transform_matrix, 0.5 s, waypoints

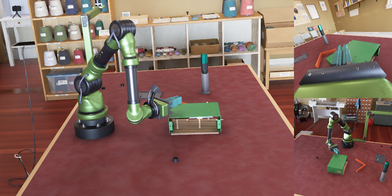R 359 -34 133, 71 70 -3, 70 -72 -4, 6. Camera 380 -1506 680, -9 94 -34, 99 7 -8
matrix: 0.046 0.698 0.715 0.359 -0.005 -0.715 0.699 -0.034 0.999 -0.036 -0.029 0.133; gripper: 0.006

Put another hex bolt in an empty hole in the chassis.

matrix: -0.006 0.709 0.705 0.359 0.001 -0.705 0.709 -0.033 1.000 0.005 0.004 0.114; gripper: 0.000
